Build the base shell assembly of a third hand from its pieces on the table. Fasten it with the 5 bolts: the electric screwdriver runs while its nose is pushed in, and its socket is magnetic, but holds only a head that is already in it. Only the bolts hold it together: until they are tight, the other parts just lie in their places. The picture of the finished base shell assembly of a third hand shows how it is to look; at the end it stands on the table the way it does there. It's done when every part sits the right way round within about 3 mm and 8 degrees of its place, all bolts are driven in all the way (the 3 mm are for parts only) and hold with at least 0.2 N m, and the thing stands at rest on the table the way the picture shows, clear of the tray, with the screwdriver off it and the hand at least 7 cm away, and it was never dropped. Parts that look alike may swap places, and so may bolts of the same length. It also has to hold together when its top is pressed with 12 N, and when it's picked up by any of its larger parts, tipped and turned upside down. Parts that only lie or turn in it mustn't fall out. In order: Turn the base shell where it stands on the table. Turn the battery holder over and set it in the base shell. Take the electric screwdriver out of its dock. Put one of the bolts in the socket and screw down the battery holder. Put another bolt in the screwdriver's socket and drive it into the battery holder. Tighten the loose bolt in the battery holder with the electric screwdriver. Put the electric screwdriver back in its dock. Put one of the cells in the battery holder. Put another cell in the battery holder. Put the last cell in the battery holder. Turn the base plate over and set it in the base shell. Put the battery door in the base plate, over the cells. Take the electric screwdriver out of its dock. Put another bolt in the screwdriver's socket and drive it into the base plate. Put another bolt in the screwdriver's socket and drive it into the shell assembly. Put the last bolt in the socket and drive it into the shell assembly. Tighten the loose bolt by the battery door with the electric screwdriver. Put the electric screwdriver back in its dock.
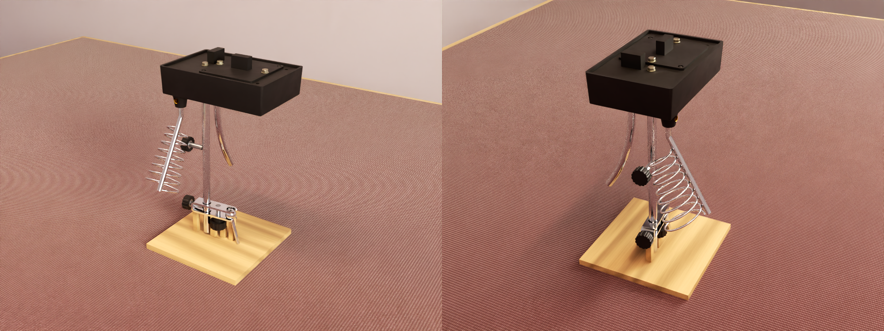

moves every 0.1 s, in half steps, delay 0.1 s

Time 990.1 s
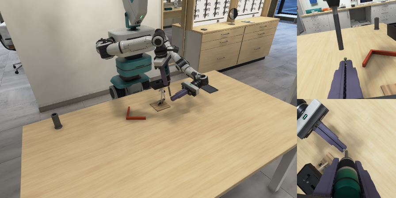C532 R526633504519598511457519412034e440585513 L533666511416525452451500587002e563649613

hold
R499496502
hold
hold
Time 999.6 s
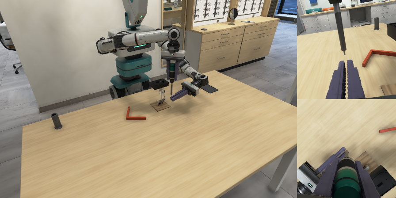C532 R531632510499600500406499535034e460576525 L533666511416525452451500587005e563649613

hold
hold
hold
hold
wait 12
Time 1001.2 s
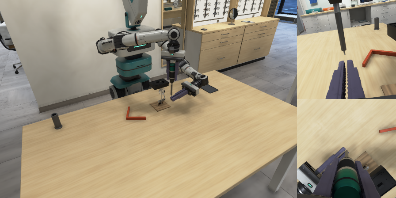C532 R531632510499600500406499535034e460576525 L533666511416525452451500587005e563649613

hold
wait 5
R497490501 L508498507500500500504
R494472504500496500500 L523492518e508504509
R484456516500484500500 L538488538500500500524
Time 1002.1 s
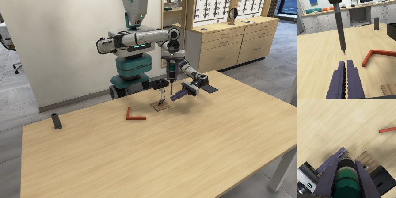C532 R531631510499600500406499535034e460576525 L533666511416525452451500587005e563649613

R469446530500468500500 L544484557499500502500
R457442543500456500500 L545482574497500503528
R452442550502450501500 L543486586
R448452555502446501500e452468493 L533484587499502504527
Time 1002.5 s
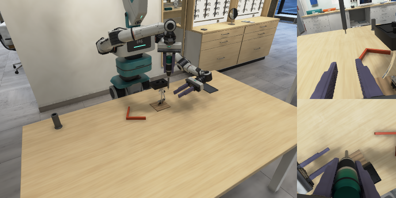C532 R525620516500600500401500514034e453570523 L543663523416524452450500587051e568651623

R445470558502446501500e446468493 L517480577498502506500
R441490557502448501500 L495476568499500504515
R443504557502452501500 L474474559499500504500
R452510550501460503500 L452476550499502504506
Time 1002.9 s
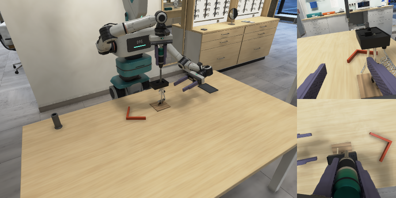C532 R514614527500600500404500474034e442565521 L546658540415521451450500587092e571655640

R463512534501470503500 L434476541496502505500
R477508520502482501500 L432480533497500503503
L444484524499500502500
R497500501 L466490514
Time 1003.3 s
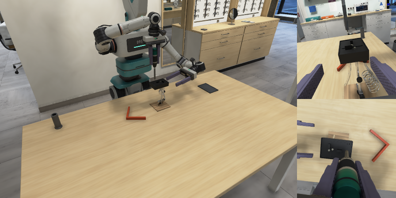C532 R506616535499600500413499452034e435566518 L532653550415519451450501586101e568660653

L487496506499502502500
hold
hold
hold
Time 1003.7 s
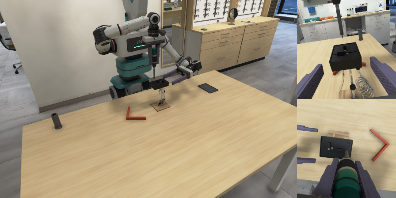C532 R506616535499600500412499452034e435566518 L529652552415518451450500587101e568660654

hold
hold
hold
hold
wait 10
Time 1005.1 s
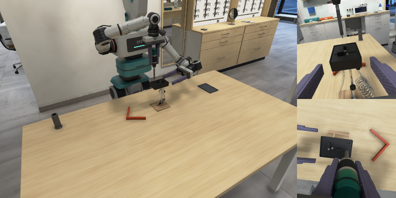C532 R506616535499600500412499452034e436566518 L529652552415518451451500587101e568660654

hold
hold
hold
hold
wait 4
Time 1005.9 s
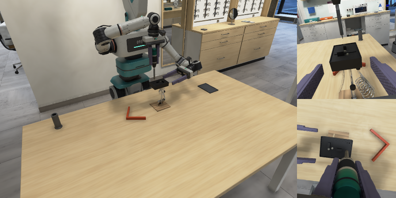C532 R506616535499600500412499452034e436566518 L529652552415518451451500587101e568660654

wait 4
L491504495
L477508488
L468510483499498502500
L466510481
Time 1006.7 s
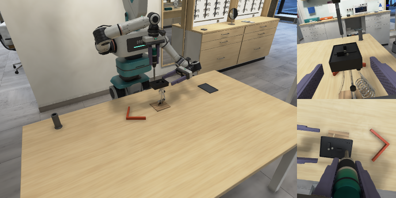C532 R506616535499600500412499452034e436566518 L527653550415518451451500587101e567661653

L469508479500500500500
L469506479
L477504486
L489502494
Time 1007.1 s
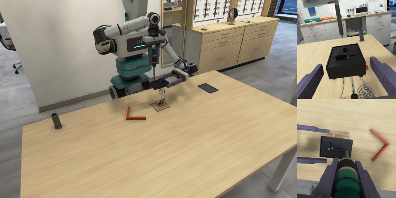C532 R506616535499600500412499452034e436566518 L520655546415517451450500587101e564663650

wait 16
L500500500500500500486
hold
hold
hold
